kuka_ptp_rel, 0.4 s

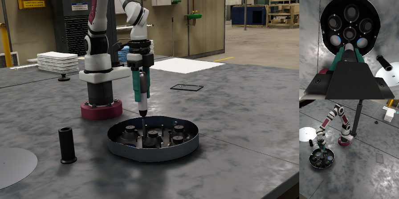R joints 13 23 106 -15 60 -42, 367 -80 157, -1 2 -100, 21 -98 -2, 35. Camera 1169 -741 435, -73 63 -27, 66 75 -5

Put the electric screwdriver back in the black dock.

PTP_REL {A1 0.00, A2 -1.79, A3 -1.34, A4 -1.21, A5 3.75, A6 -1.10}
GRIP(0.5)
